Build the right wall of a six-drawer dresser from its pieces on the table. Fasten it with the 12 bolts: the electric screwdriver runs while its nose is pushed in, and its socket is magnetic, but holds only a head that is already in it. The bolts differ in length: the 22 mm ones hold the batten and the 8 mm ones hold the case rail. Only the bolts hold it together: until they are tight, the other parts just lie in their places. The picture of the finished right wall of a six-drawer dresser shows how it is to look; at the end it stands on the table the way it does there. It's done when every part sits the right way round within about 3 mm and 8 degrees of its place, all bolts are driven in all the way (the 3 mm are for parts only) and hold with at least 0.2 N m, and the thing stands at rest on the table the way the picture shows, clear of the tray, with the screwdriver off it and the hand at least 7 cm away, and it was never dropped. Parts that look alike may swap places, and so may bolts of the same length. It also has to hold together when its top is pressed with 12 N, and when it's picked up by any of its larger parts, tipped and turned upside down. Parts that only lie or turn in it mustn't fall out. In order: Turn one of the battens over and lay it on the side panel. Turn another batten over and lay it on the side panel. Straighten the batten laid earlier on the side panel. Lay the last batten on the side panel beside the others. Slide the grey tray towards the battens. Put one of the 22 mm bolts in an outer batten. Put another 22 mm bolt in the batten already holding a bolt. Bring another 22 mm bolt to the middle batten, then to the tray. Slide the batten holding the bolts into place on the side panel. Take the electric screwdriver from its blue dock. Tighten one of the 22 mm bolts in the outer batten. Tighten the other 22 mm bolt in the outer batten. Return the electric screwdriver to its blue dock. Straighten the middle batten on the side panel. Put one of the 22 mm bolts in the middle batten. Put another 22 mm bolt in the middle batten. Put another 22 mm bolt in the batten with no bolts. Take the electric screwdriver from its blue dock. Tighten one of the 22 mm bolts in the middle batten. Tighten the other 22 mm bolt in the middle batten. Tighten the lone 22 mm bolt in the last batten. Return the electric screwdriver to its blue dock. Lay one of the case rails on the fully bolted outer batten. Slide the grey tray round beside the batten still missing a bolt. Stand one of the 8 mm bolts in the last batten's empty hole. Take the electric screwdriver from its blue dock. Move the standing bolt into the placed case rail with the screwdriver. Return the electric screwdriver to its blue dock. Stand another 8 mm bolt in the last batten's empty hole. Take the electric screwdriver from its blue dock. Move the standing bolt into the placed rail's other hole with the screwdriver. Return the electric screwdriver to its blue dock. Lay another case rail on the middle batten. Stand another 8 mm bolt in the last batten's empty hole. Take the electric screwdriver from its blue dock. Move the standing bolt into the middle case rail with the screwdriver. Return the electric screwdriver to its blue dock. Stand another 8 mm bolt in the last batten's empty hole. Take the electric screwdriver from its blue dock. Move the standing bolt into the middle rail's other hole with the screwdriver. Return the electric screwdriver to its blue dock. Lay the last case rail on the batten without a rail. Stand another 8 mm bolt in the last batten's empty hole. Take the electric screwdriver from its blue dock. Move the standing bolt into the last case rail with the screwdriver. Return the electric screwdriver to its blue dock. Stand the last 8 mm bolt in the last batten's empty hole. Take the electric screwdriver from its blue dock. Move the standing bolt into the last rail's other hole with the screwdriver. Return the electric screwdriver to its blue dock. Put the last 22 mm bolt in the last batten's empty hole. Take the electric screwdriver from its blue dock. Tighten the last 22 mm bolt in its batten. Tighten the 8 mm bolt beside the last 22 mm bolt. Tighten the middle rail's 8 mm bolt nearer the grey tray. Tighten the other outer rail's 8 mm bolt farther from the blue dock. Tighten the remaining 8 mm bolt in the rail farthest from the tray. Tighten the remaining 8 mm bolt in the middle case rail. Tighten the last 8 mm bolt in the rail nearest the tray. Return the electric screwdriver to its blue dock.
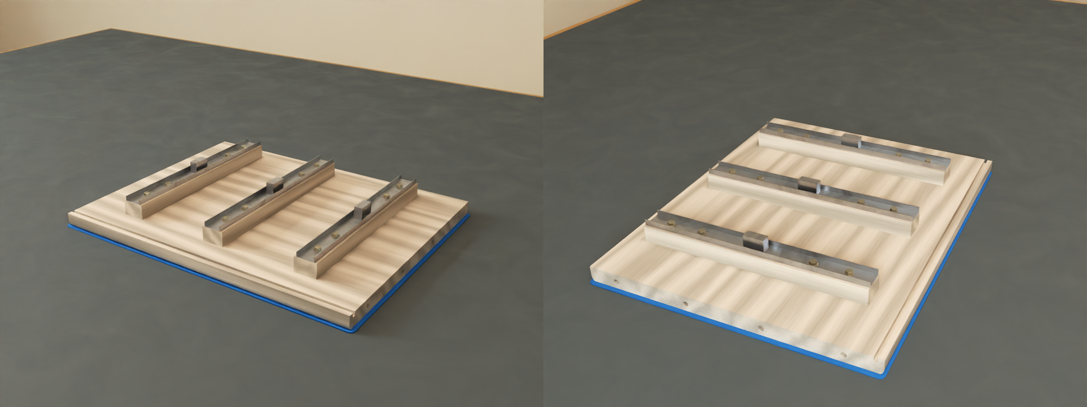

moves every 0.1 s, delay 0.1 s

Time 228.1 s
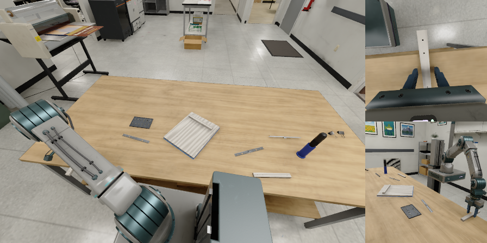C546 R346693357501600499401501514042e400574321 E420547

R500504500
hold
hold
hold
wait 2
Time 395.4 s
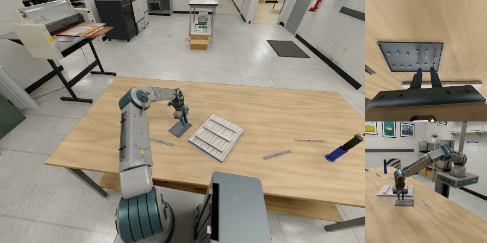C546 R503690423528594481554501584008e451594364 E420547

R499505500500502500500
R499505500
R500504500
R500505500
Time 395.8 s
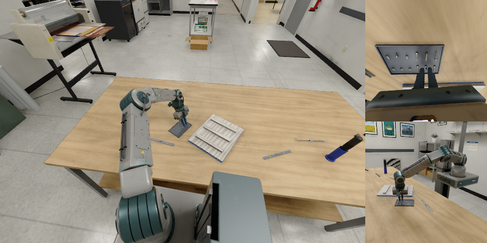C546 R503692423528594481556501583008e451595364 E420547

R500504500
R500504500
R501503500
R501503500
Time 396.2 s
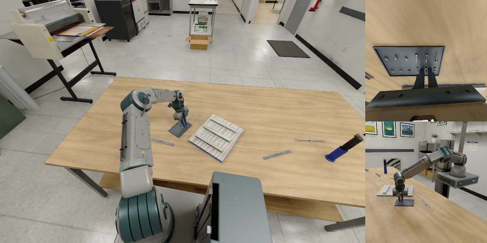C546 R503693423528594480556501583008e451597365 E420547

R500502500
R499502500
R500503500
R500503500
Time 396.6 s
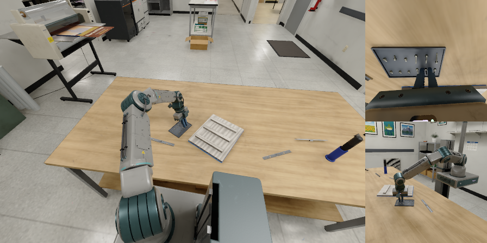C546 R503694423528594480556501583008e451597365 E420547

R500500500
hold
hold
hold
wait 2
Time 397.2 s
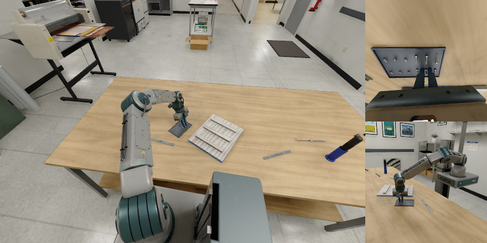C546 R503694423528594481556501583008e451597365 E420547

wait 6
R500500500500500500492
hold
hold
hold
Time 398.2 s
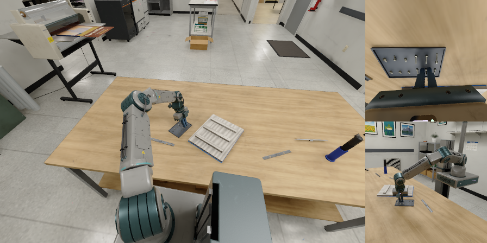C546 R503694423528594481556501583006e451597365 E420547

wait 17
R500499500
R501496499
R501492500
R501486500
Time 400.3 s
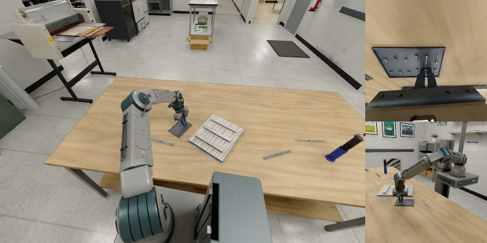C546 R503693423528594481556501583006e451596365 E420547

R503483500502502499500
R508482499504504498500
R515484497508508497500
R523489495512511495500
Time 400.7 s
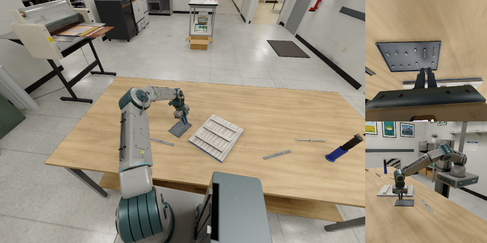C546 R505687423529594483559496581006e451591363 E420547

R530492494516514494500
R534495493519516494500
R537495492520517494500
R537495492520517495500
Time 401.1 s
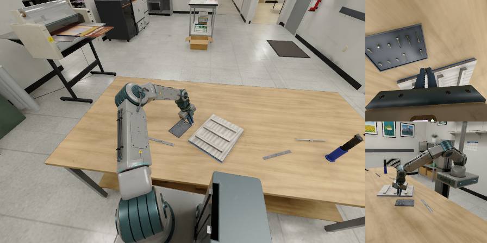C546 R518684420534594499573475564006e450584361 E420547

R537494492521517495500
R537494492521516496500
R537494492521516497500
R536495492522515499500
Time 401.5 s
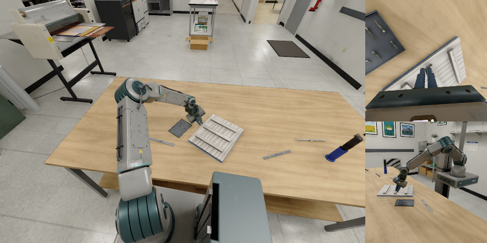C546 R531682417540590514582457539006e453580360 E420547

R536495490522515500500
R535494489521514500500
R534494489520514501500
R533494490520513501500e589471470
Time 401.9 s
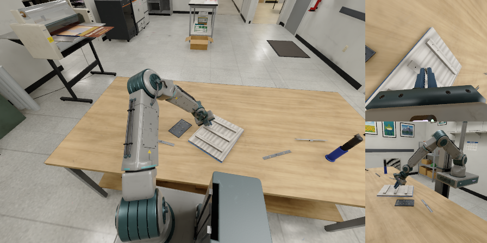C546 R547680413547582533586449503006e479565354 E420547

R534493491521512502500e585482467
R533494491522511503500
R534495490523511504500
R536496489524511505500
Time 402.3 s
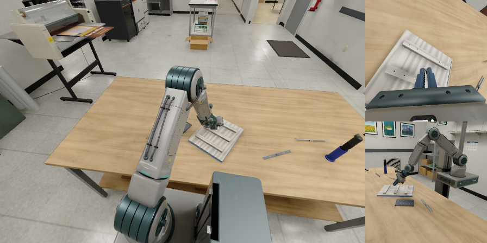C546 R560678409552572547586456473006e511560341 E420547

R537496489525511506500
R537496489525510506500
R537496488525509506500
R535496489523508506500
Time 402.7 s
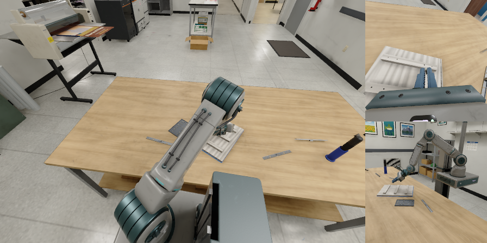C546 R573676405555560559583473451006e529564330 E420547

R532497489521507506500e534519471
R524498492516505505500e521514482
R515499494511503504500e512509490
R508499497506502502500
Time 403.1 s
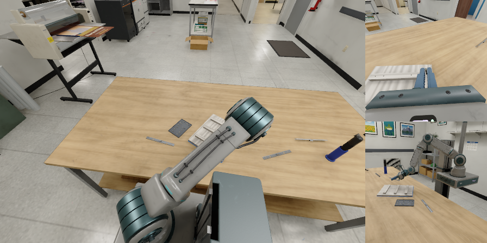C546 R587674401557545569578498437006e544571318 E420547

hold
R500500499
hold
hold
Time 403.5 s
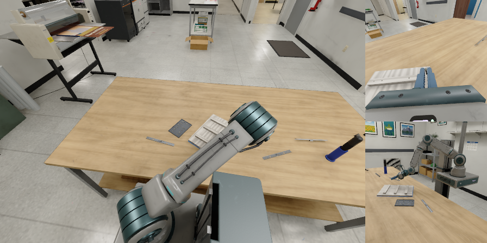C546 R588674401557543570577501436006e545572317 E420547

hold
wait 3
B507500501
R499500501 B521500503
R496500503500499500500 B535500505
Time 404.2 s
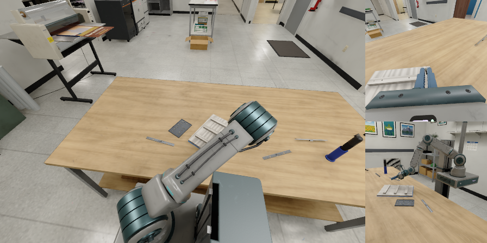C546 R588674401557543570577501436006e542572318 E420547

R494499504 B539500506
R497500502 B531500505
R501500499 B515500502
R504500497
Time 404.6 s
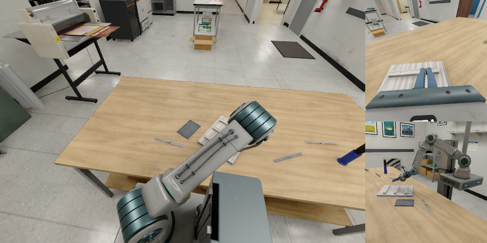C546 R588674401557543570578501437006e545572318 E420547

R506500496
hold
hold
R500500500500501500500
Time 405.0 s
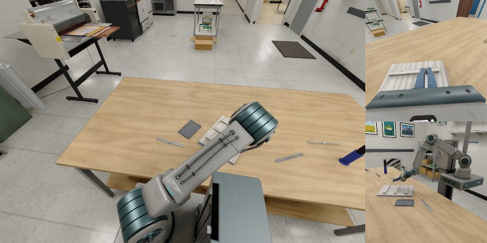C546 R588674401557543570578501437006e545572317 E420547

hold
hold
hold
hold
